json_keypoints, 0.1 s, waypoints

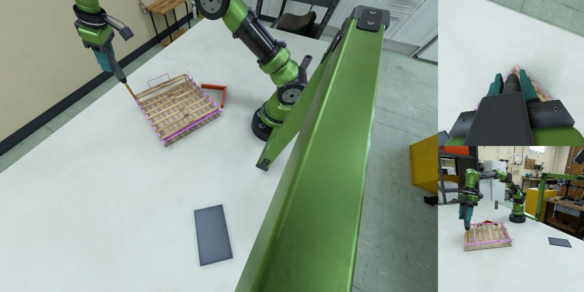R 588 200 218, 28 15 -95, 49 -87 2, 35. Camera 12 444 528, 23 -41 -88, -87 -49 0
{"arm": {"points": [553.9, 183.0, 331.3, 574.5, 224.3, 217.2, 601.6, 176.6, 218.0]}}

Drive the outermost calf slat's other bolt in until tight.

{"arm": {"points": [554.4, 183.3, 327.3, 583.2, 209.2, 213.3, 592.9, 191.7, 213.6]}}
